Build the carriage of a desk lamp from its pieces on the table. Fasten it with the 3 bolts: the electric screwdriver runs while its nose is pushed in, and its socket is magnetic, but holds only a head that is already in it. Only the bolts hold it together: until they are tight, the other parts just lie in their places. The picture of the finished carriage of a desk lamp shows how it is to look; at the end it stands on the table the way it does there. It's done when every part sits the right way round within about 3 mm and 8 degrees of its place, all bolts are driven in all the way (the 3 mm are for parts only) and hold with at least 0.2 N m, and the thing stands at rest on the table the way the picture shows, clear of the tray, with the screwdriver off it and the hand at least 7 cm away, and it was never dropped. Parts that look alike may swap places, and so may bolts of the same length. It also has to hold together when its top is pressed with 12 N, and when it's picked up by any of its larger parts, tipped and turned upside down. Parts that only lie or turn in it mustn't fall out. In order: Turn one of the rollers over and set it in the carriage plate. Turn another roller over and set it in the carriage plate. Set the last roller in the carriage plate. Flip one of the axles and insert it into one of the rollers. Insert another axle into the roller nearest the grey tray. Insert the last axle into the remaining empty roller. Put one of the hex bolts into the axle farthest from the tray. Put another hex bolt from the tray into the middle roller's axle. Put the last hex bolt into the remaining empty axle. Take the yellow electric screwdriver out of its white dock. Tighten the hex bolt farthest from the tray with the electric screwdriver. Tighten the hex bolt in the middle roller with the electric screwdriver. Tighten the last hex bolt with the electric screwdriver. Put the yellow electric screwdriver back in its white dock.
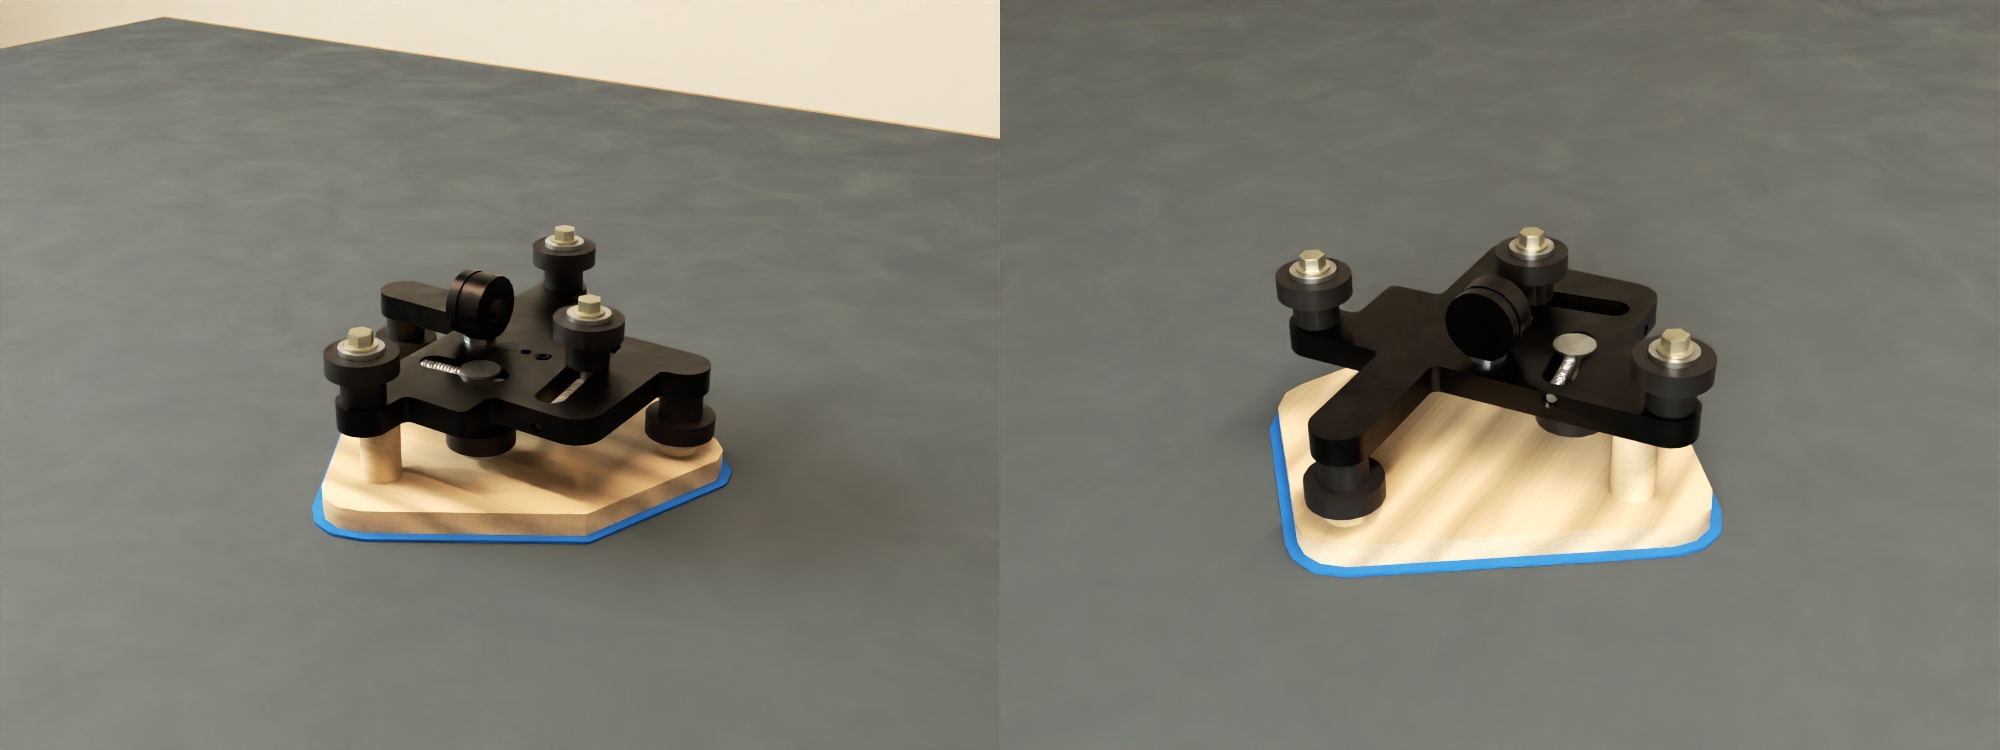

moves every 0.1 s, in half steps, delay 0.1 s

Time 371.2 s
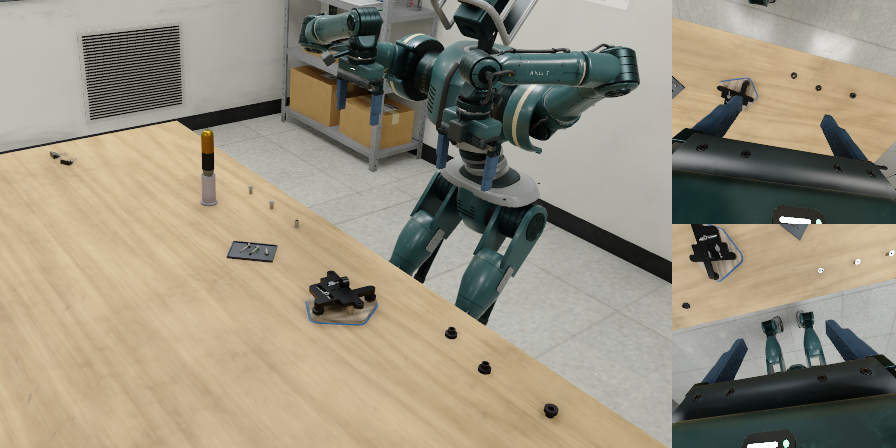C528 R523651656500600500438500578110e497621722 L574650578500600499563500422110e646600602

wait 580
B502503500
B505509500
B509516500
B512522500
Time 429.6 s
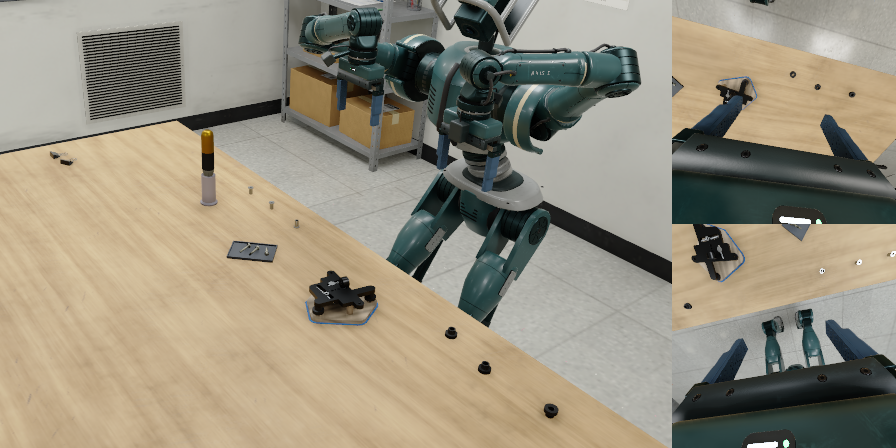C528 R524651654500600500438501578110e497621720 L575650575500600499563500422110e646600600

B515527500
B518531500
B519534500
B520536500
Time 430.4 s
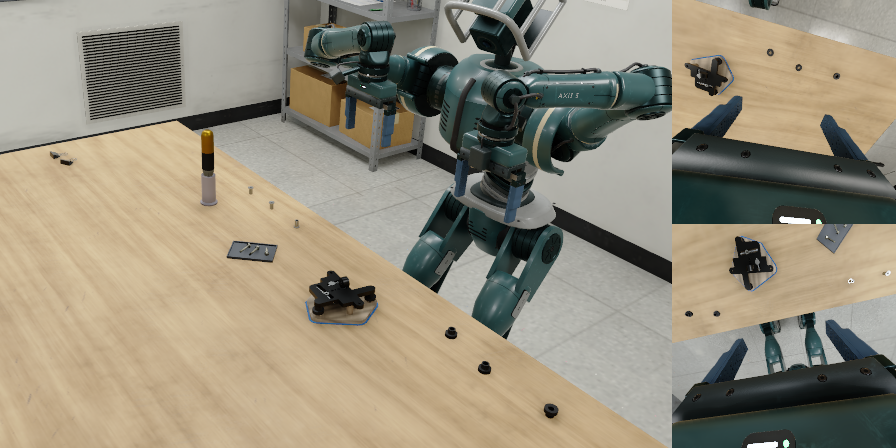C528 R529651623500600500438500578110e502621691 L580650545500600499563500422110e651600571

B514525500
B511520500
B508514500
B504507500
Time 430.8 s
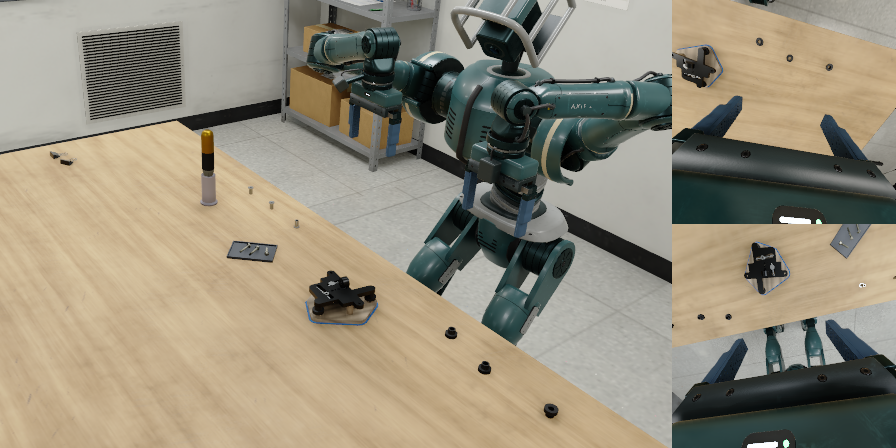C528 R531651612500600500438500578110e504621678 L582650533500600500563500422110e653600558

hold
hold
hold
hold
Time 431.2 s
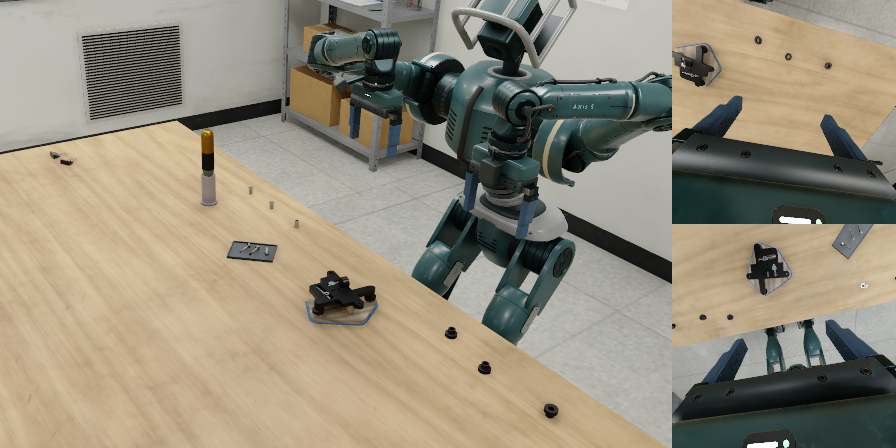C528 R531651611500600500438500578110e504621676 L582650533500600499563500422110e653600556

hold
hold
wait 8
L502502499
L504506495498500501500
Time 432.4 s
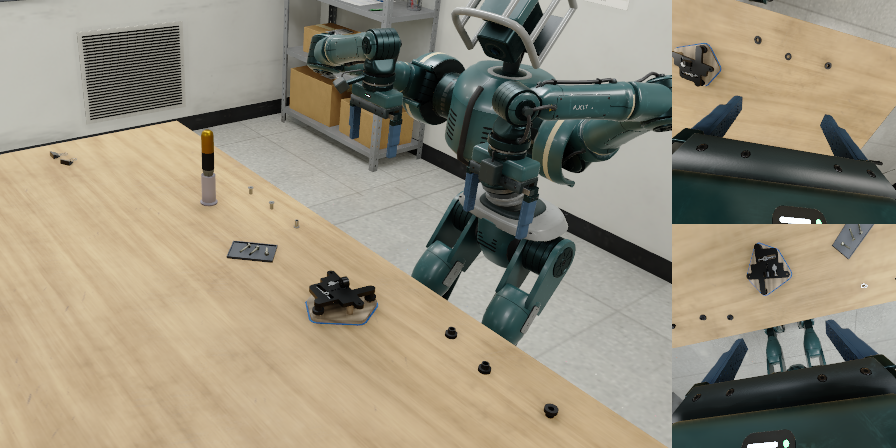C528 R531651611500600500438500578110e504621676 L582650532500600499563500422110e653600556

L507512489497502502500
L512520481495502503500
L516530473495504503500
L520538468493504504500e526514496
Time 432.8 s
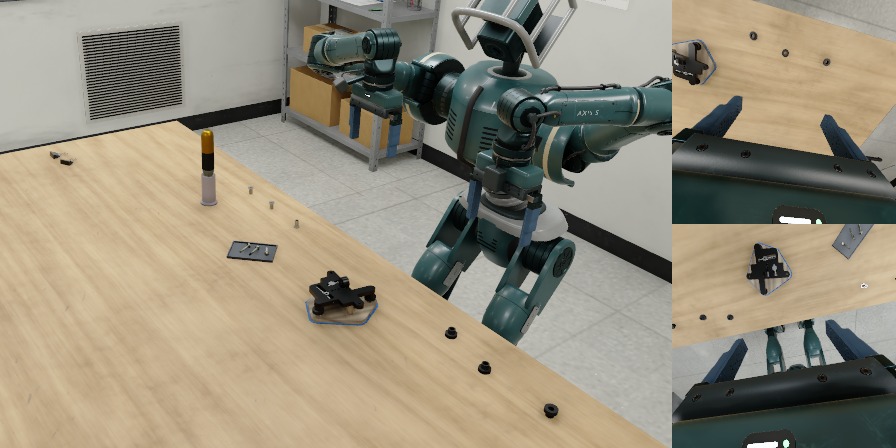C528 R531651611500600500438500578110e504621676 L584653530498600497562499421110e655601556

L524548466493506507500
L527554464489510509500e539526494
L530566465489512509500
L529574468487516510500e545538496
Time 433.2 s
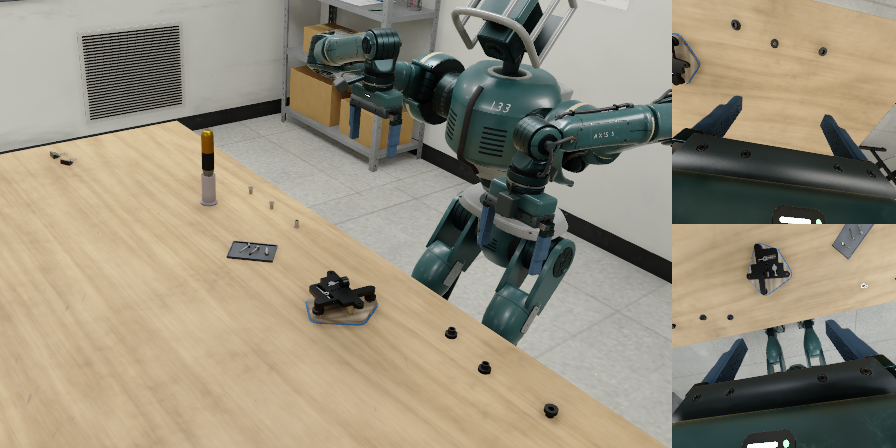C528 R531651611500600500438500578110e504621676 L589664522492599491557497418110e662606554

L528584473487520510500
L523590481487524513500e549550495
L516596492486528516500
L505596504484534520500e552566500
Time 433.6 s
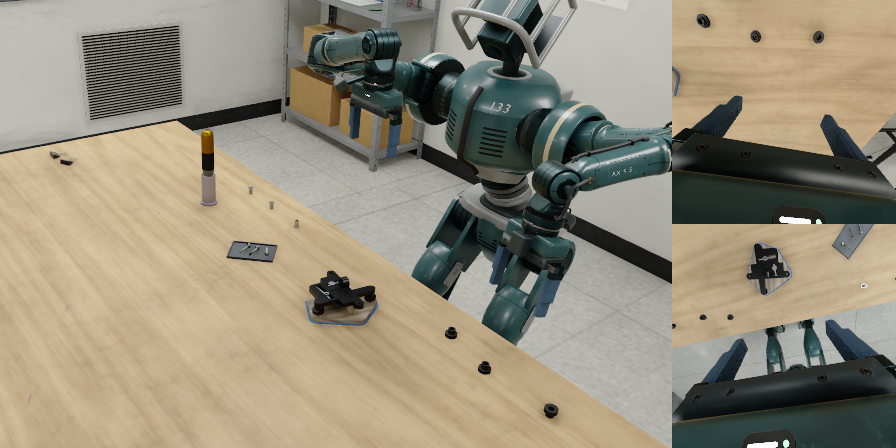C528 R531651611500600500438500578110e504621676 L594682517482597484545494411110e672616553

L488592515480540524500e550572504
L471576521474544530500e545574505
L453554523467548535500e539574506
L442526520461548536500
